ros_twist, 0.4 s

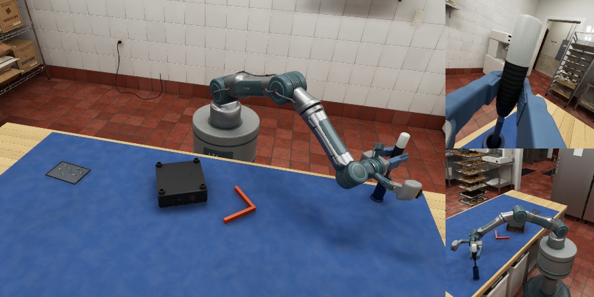R 350 715 213, -65 76 -1, 76 65 0, 26. Base. Camera 1374 280 884, -79 -17 -59, -23 97 3

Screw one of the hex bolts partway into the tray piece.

twist: {linear: {x: 0.001, y: 0.003, z: 0.092}, angular: {x: 0.00, y: 0.00, z: 0.00}}
gripper: {position: 0.000}
cmd_vel: {linear: {x: 0.000, y: 0.000}, angular: {z: 0.000}}
